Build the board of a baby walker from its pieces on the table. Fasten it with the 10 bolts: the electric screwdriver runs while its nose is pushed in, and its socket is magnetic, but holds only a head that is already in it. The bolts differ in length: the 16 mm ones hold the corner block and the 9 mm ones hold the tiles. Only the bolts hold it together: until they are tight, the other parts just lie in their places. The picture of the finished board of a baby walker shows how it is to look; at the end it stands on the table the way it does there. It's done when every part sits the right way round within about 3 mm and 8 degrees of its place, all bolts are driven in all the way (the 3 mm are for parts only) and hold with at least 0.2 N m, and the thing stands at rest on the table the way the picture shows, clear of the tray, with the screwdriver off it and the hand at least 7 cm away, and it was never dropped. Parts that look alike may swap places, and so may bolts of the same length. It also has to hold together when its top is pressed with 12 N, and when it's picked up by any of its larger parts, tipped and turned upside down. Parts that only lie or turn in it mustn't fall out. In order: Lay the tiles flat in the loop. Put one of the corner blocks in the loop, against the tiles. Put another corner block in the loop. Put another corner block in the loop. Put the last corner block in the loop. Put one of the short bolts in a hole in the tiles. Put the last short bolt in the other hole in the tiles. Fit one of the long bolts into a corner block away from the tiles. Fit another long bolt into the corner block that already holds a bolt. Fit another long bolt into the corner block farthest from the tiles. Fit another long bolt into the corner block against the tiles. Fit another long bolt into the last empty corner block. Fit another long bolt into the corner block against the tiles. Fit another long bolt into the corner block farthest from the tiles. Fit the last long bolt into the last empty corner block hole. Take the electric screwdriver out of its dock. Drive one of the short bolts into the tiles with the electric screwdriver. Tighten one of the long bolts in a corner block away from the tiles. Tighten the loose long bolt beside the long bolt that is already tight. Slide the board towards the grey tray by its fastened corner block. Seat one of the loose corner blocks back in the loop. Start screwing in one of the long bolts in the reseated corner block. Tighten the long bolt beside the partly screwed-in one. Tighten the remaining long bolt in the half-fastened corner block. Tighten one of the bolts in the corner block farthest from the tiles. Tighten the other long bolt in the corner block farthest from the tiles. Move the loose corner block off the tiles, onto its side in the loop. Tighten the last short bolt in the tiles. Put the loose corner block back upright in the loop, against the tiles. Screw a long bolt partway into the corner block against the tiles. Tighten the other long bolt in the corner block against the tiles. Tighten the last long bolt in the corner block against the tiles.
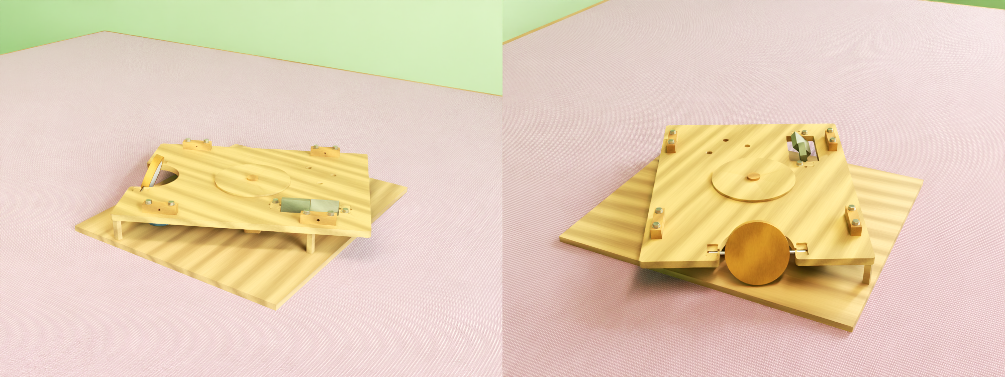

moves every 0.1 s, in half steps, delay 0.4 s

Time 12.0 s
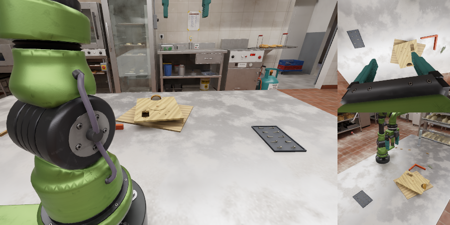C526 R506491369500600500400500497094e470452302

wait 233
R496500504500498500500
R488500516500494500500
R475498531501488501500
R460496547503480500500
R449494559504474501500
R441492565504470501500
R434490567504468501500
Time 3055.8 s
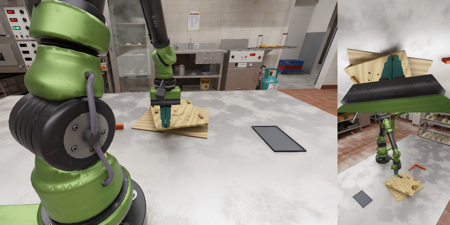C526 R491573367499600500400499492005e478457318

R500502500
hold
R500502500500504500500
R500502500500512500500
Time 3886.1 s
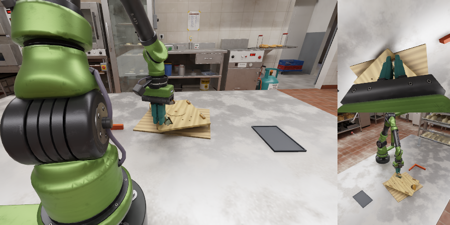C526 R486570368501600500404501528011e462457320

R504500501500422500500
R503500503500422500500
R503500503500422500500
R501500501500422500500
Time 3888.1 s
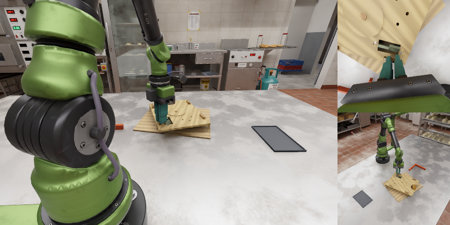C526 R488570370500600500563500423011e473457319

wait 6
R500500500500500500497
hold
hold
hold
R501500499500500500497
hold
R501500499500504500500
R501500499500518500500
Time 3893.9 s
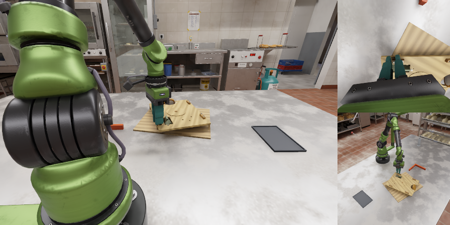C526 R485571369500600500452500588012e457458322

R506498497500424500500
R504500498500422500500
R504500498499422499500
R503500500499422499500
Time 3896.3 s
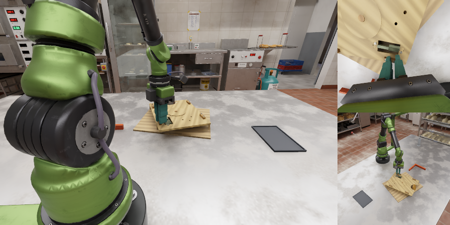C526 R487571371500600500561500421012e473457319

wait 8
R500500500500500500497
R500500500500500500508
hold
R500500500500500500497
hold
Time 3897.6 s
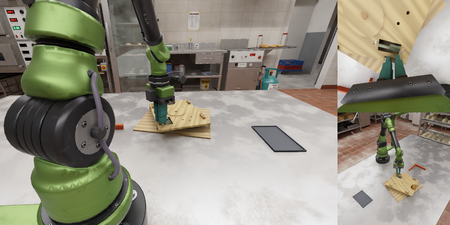C526 R487571370500600500563500423012e473457319

R500500500500500500497
hold
hold
R500500500500500500497
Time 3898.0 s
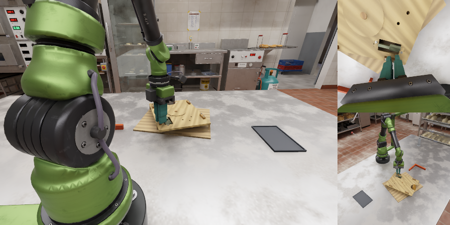C526 R487571370500600500563500423010e473457319

hold
hold
R500500500500500500508
hold
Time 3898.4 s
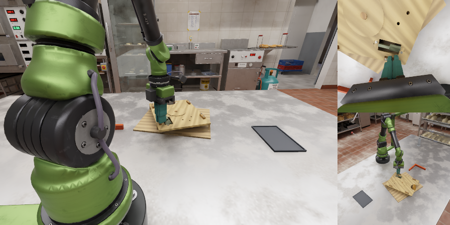C526 R487571370500600500563500423005e473457319

R500500500500500500508
R500500500500508500500
R501500499500524500500
R501500499500544500500
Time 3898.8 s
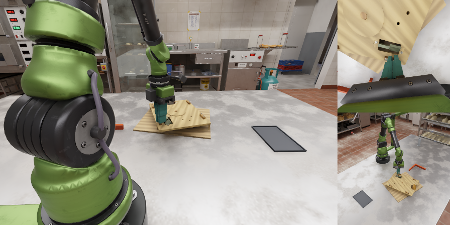C526 R487571370500600500563500423005e473457319

R503500497500562500500
R503502497500574500500
R501502496500578500500
R501502496500578500500
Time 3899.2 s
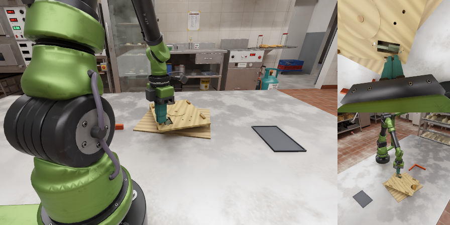C526 R487571370500600500554500416005e473457319

R501502496499576499500
R500500494499576499500
R500500494500578500500
R500500494500578500500
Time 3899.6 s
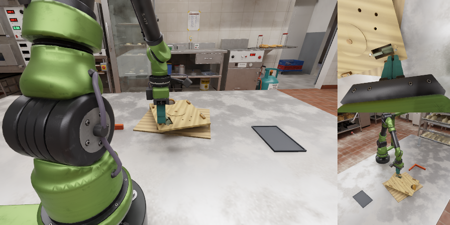C526 R488571370500600500503500400005e471457319

R498500496499578499500
R497500494499578499500
R497500494500578500500
R496500496500578500500
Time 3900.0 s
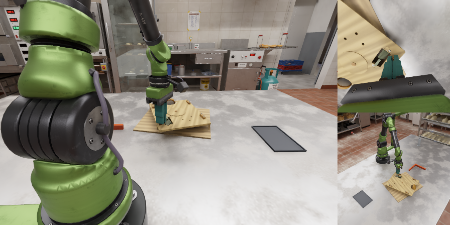C526 R487571369500600500448500414005e469456319

R496500496499578501500
R496500499499578501500
R496500499500576500500e480502507
R496500502500576500500
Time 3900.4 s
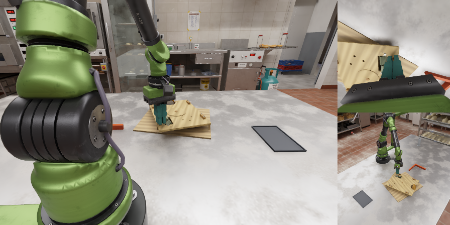C526 R487571368500600500410501456005e466456319

R496502502500578500500
R494502503500578500500
R494500503500578500500
R494500503501578501500
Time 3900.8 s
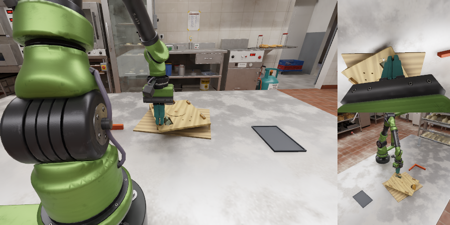C526 R486571368501600500401501512005e463457320

R494500503501578501500
R496500504501576501500
R499500504500576500500
R499500504500578500500
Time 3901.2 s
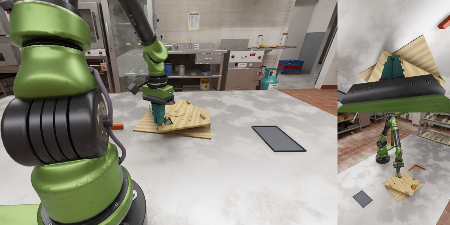C526 R486571368501600499423501564005e459457321

R497498506500578500500
R497498506501568501500
R499500504501554501500
R501500501500534500514
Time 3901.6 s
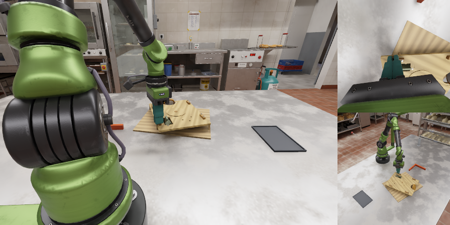C526 R485571369501600499470501595005e456458322

R501498501500514500507
hold
hold
R500500500
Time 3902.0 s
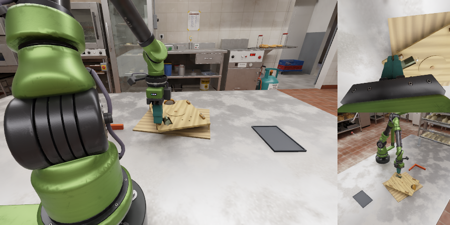C526 R485571370500600500516500599005e453459324

hold
R499500499499492499500
R500500497499476499500
R500500497500456500500
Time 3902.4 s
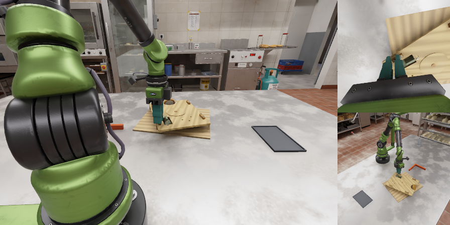C526 R485570370500600500519500598012e452459324

R501500496500438500500
R501500496500426500500
R503500497500422500500
R501500499500424500500
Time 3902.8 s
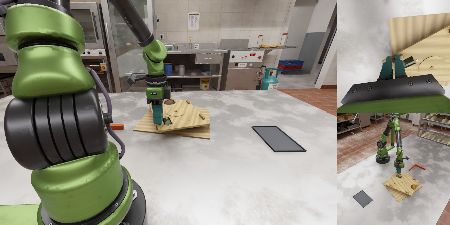C526 R485570370500600499507501600012e453459324

R501500499500424500500
R503500497500422500500
R506500497500422500500
R506500497499422501500
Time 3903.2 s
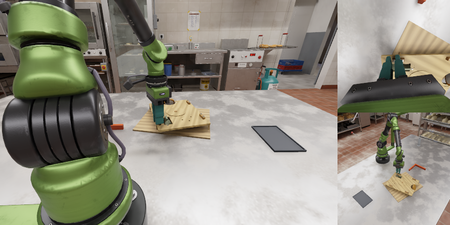C526 R485570369501600500455501589012e457458322

R503500497499422501500
R501500499500424500500
R504500498500424500500
R506500500500422500500
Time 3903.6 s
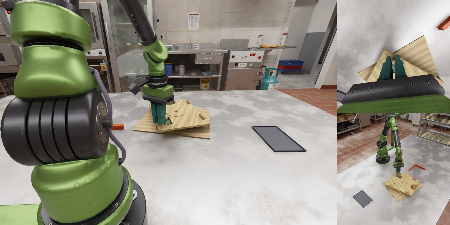C526 R486571368501600500414500550012e461457321

R504500501500422500500
R503500503500422500500
R503500503500422500500
R503500503500422500500e504500501
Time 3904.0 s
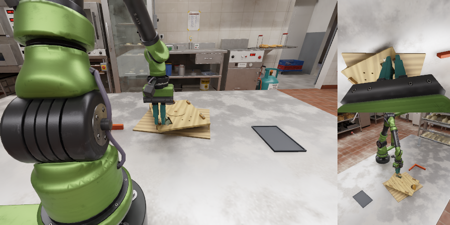C526 R487571368500600500400500496012e464457320

R503500503500424500500
R502500504500424500500
R502500504500422500500
R502500504500422500500
